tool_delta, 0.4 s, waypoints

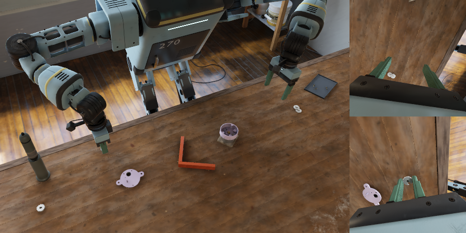R -252 922 740, 3 100 1, -42 0 91, 24. L 404 833 961, -12 99 -3, -53 -4 85, 84. Base. Camera 1727, 1 72 70, 100 -1 0

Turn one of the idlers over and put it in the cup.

R431478476506473483476 L529498499494526477503
